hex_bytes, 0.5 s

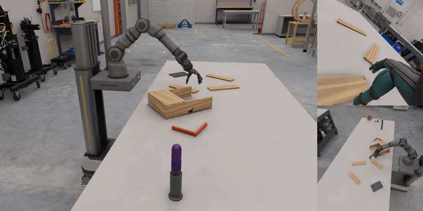R 233 538 1645, -6 99 12, 99 5 14, 76, tips 13 -5 104, 18 83 105, 4 84 105. Base. Camera 607, 0 40 92, 100 1 0

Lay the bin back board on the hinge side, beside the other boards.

84D7BC821782792C660EF800800800800800800800800800800800800
